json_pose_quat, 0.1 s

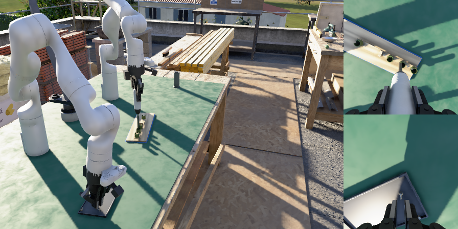R 502 -570 44, -17 5 -98, -31 -95 0, 10. L 420 -60 207, 1 0 -100, 65 -76 1, 32. Camera 958 -1223 702, -28 86 -42, 95 31 1
{"right": {"position": [0.502, -0.570, 0.044], "rotation": [0.013, -0.984, 0.154, 0.089], "gripper": 0.010}, "left": {"position": [0.420, -0.060, 0.207], "rotation": [0.004, 0.937, 0.349, 0.006], "gripper": 0.032}}

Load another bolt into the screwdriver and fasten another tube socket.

{"right": {"position": [0.502, -0.570, 0.040], "rotation": [0.015, -0.981, 0.148, 0.124]}, "left": {"position": [0.419, -0.060, 0.207], "rotation": [0.003, 0.937, 0.348, 0.005], "gripper": 0.000}}
